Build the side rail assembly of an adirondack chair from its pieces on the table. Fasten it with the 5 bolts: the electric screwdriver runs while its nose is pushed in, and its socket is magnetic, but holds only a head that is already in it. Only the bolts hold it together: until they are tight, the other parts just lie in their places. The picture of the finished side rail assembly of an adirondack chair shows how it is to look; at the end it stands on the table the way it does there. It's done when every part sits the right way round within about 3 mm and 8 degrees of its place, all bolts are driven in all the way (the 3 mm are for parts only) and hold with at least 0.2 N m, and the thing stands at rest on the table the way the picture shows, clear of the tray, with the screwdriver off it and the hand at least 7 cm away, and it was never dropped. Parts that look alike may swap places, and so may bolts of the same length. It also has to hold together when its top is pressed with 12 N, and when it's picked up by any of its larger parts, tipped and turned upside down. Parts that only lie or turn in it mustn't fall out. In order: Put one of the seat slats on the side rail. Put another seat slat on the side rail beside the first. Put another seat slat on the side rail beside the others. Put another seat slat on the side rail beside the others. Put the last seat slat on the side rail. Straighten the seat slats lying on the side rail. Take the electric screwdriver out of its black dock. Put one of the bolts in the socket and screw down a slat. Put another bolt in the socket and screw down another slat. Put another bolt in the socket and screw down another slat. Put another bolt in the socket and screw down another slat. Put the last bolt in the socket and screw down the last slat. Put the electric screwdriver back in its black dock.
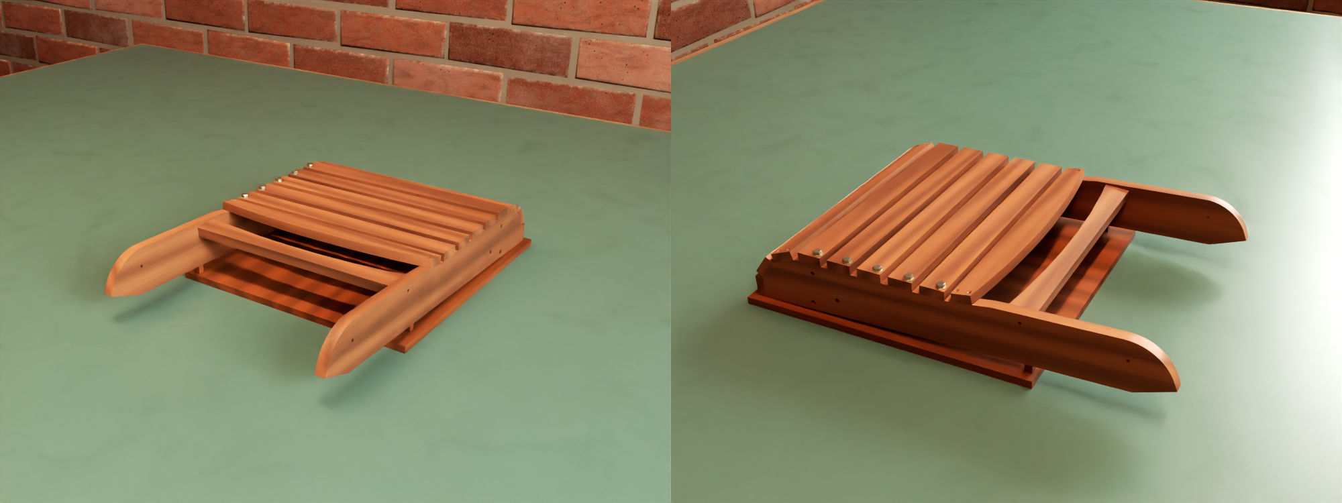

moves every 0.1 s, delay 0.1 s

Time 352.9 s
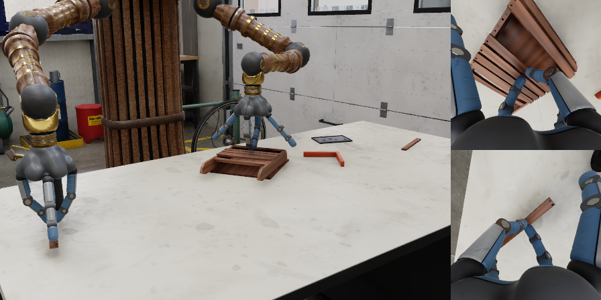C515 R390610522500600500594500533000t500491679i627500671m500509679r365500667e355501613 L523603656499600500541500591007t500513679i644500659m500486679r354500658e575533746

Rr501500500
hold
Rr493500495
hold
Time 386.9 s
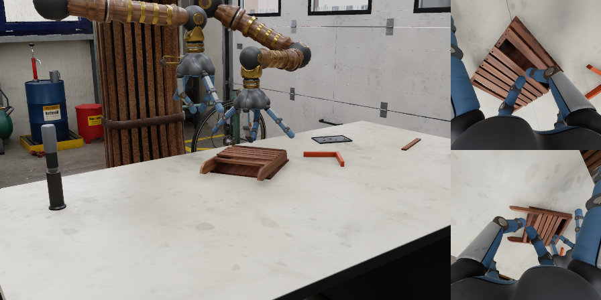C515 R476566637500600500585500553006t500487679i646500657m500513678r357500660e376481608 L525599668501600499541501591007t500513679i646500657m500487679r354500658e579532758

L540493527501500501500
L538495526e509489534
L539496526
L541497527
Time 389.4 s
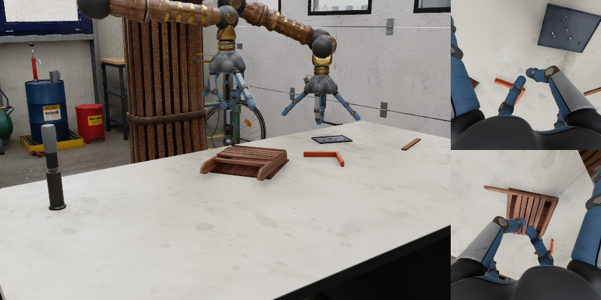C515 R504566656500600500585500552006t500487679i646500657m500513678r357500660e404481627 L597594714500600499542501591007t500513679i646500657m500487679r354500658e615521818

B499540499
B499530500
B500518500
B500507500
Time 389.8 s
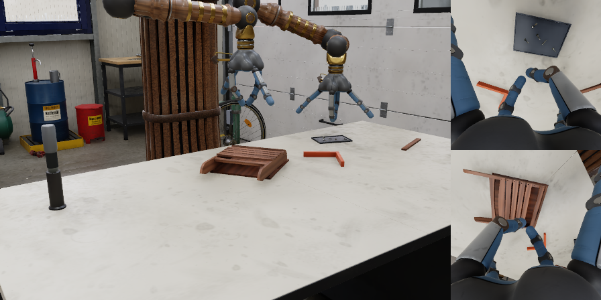C515 R519566666500600499585500552006t500487679i646500657m500513678r357500660e418481637 L612594724500600499542501591007t500513679i646500657m500487679r354500658e630521827

hold
hold
hold
hold
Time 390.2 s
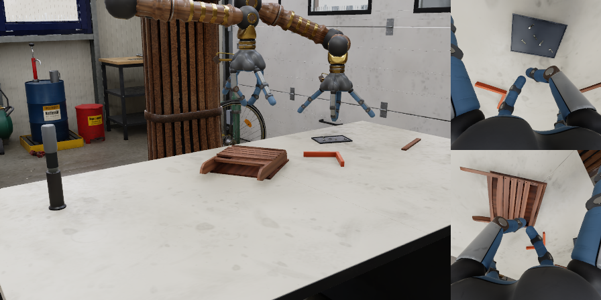C515 R519566666500600500585500552006t500487679i646500657m500513678r357500660e419481638 L612594724500600500542500591007t500513679i646500657m500487679r354500658e632521828

hold
hold
hold
hold
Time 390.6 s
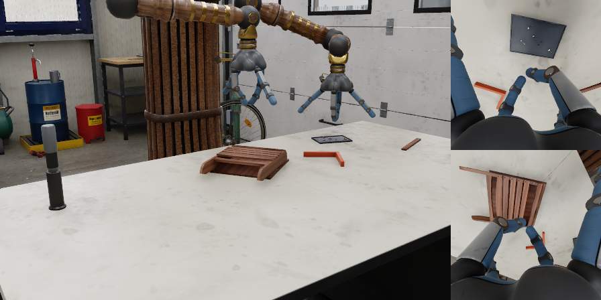C515 R520566667500600500585500552006t500487679i646500657m500513678r357500660e420481638 L613594725500600499542501591007t500513679i646500657m500487679r354500658e632521828

hold
hold
hold
hold
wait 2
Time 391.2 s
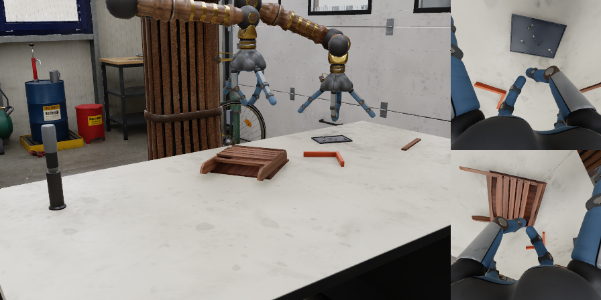C515 R520566667500600500585500552006t500487679i646500657m500513678r357500660e420481638 L613594725500600499542501591007t500513679i646500657m500487679r354500658e632521828

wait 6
R498499500t500497500m500502501 L500499500
R491499497500501500500t500493500m500506501 L506500500500498500500
R481498493 L514502500500495500500
R468497489500503500500 L525503499500490500500
R458495486500504500500m500502500e456495505 L534505498500484500500
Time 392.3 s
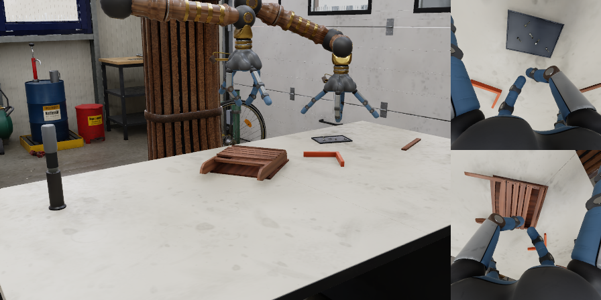C515 R516566665500600500586500552016t500481679i646500657m500517679r357500660e416481638 L617595725500600500538501592007t500513679i646500657m500487679r354500658e631522828

R453495483500505500500 L540506498500480500500
R453496481500505500500e450494511 L544507498500477499500
R453497481500505500500 L545507499500475499500
R452498482500506501500 L545506499500474499500
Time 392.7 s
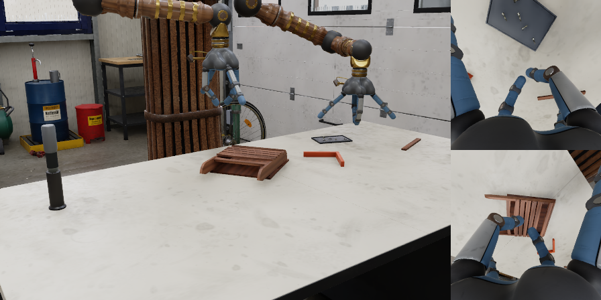C515 R494564657501600499590500544019t500480679i646500657m500519679r357500660e393479642 L637598723499600500505500600007t500513679i646500657m500487679r354500658e631524827

R452498482500507501500e454495519 L544507498500473499500e501503487
R453495481500507500500 L544508497500472499500
R453494482500506500500 L544508497500473498500
R453494482500507501500e460492524 L544507498500474498500
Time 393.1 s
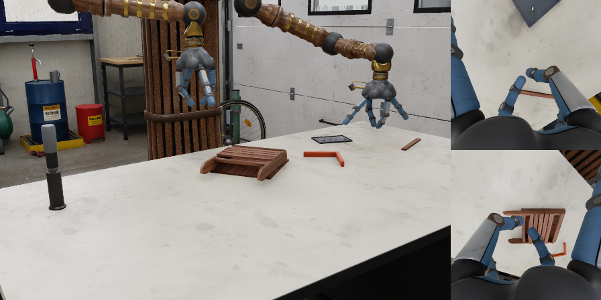C515 R472562649501600499594499535019t500480679i646500657m500519679r357500660e371477652 L657602721498600500463499593007t500513679i646500657m500487679r354500658e630525823

R454495481500507501500 L545508498499475498500e502498479
R456496480500507501500 L546510498499476499500
R456496479500508500500 L543510498500479499500
R456496476500508500500e473496525 L538509497500483498500
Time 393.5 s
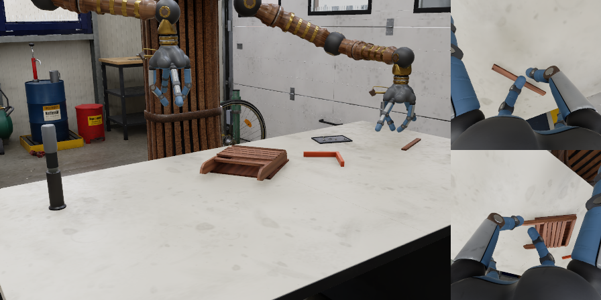C515 R454560642500600499596500526019t500480679i646500657m500519679r357500660e353473665 L675606720498600500434499576007t500513679i646500657m500487679r354500658e631525814

R456496474500507501500 L527507497500490498500e502496479
R457496474500507501500 L515507498500496498500
R458496471500508500500 L506504499
R460498468500508500500
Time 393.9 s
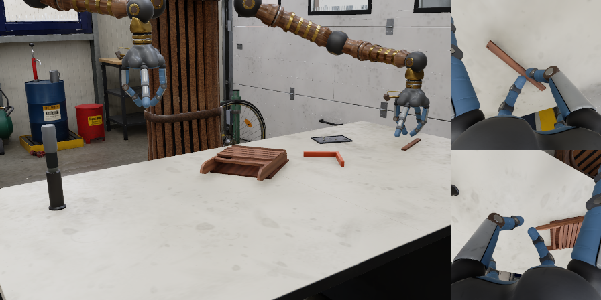C515 R432559629500600500599500513019t500480679i646500657m500519679r357500660e342471677 L688610718499600501422499563007t500513679i646500657m500487679r354500658e631524804

R463497464499507501500e495498506
R467497462499507501500 L500499501
R467497461499507501500e501499498
R467496461499507501500 Le500500497
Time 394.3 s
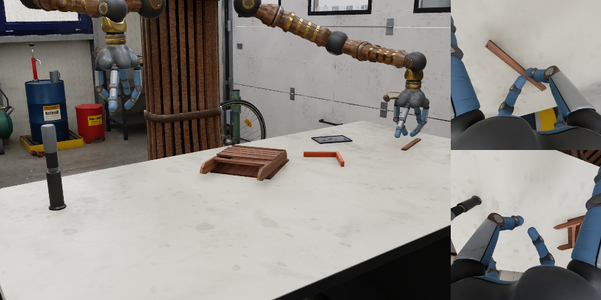C515 R416558613500600500600500502019t500480679i646500657m500519679r357500660e338472682 L688610718500600500422500563007t500513679i646500657m500487679r354500658e631524804

R467496462499507500500e505500495
R469497463499507500500
R468493463499507501500
R467495464499506501500e509500489
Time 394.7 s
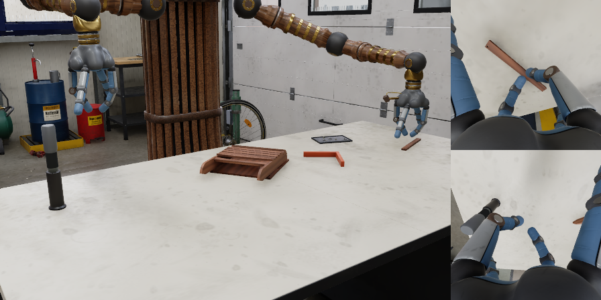C515 R401556596500600500600500491019t500480679i646500657m500519679r357500660e338472681 L688610718500600500422500563007t500513679i646500657m500487679r354500658e631525805

R468497462499506501500
R470498461499506501500e514503484
R471498463499505501500 Le499500496
R471496466498504501500e516502484
